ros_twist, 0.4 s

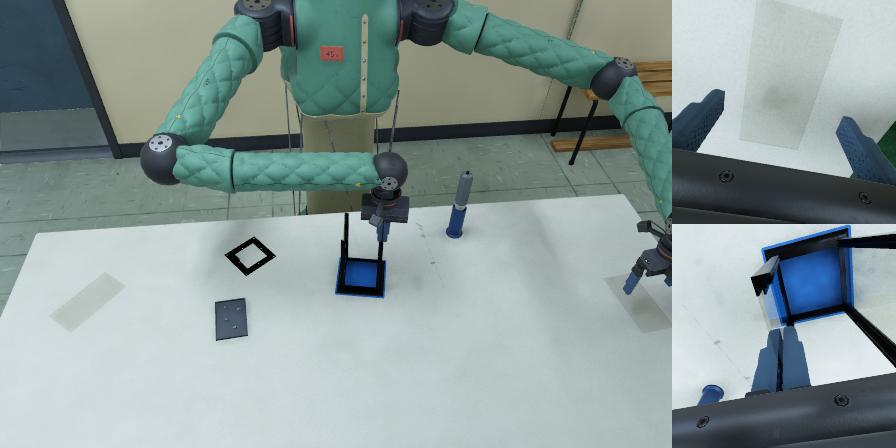R 660 44 157, 1 0 -100, -19 -98 0, 2. L 806 698 71, 0 1 -100, -13 99 0, 105. Base. Camera 1534 -140 1114, -69 5 -72, 8 100 -1

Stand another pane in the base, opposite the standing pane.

right_twist: {linear: {x: -0.001, y: -0.002, z: -0.021}, angular: {x: 0.01, y: 0.00, z: 0.01}}
right_gripper: {position: 0.000}
left_twist: {linear: {x: 0.000, y: 0.000, z: 0.000}, angular: {x: 0.00, y: 0.00, z: 0.00}}
left_gripper: {position: 0.105}
cmd_vel: {linear: {x: 0.000, y: 0.000}, angular: {z: 0.000}}
